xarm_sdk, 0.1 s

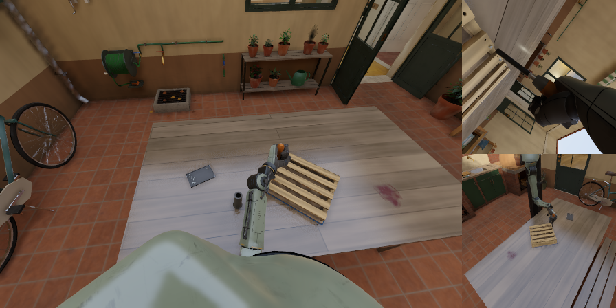R 650 273 215, 91 -42 -3, 42 90 -5, 0, tips 44 76 123, 27 50 77, 8 48 77, -13 45 71. Base. Head 50 50. Camera 80 59 845, 41 49 -77, 76 -64 0
arm.set_servo_cartesian([649.5, 273.3, 214.5, -115.8, 86.6, -140.9])
arm.set_gripper_position(0)
arm.move_thumb(43.8, 75.9, 122.7)
arm.move_index(27.1, 49.5, 77.4)
arm.move_middle(7.6, 48.5, 77.4)
arm.move_ring(-13.4, 45.2, 70.8)
base.move(0.0, 0.0, 0.0)
head.move(49.9, 50.0)

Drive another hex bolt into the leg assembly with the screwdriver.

arm.set_servo_cartesian([649.3, 273.3, 214.8, -121.5, 86.5, -146.5])
arm.move_thumb(42.8, 77.7, 121.5)
arm.move_index(27.7, 56.4, 71.3)
arm.move_middle(6.7, 53.5, 73.4)
arm.move_ring(-13.7, 47.1, 68.7)
head.move(49.7, 50.0)
